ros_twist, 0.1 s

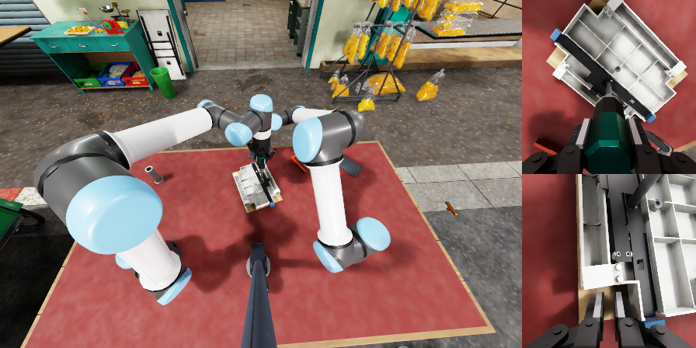R 549 -44 36, -56 11 -82, -23 93 29, 10. L 426 -40 220, -3 0 -100, 49 87 -1, 33. Camera -89 -5 852, 56 -4 -83, -6 -100 0

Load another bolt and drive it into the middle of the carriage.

right_twist: {linear: {x: 0.000, y: 0.000, z: 0.000}, angular: {x: 0.00, y: 0.00, z: 0.00}}
right_gripper: {position: 0.010}
left_twist: {linear: {x: -0.001, y: 0.001, z: -0.011}, angular: {x: 0.00, y: 0.00, z: 0.00}}
left_gripper: {position: 0.000}
